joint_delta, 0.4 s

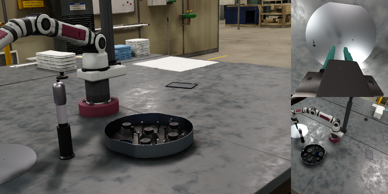R joints 70 66 47 -25 80 126, 181 -525 62, -5 -2 -100, 61 79 -4, 28. Camera 1169 -741 435, -73 63 -27, 66 75 -5

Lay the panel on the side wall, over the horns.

R498520505510469514497
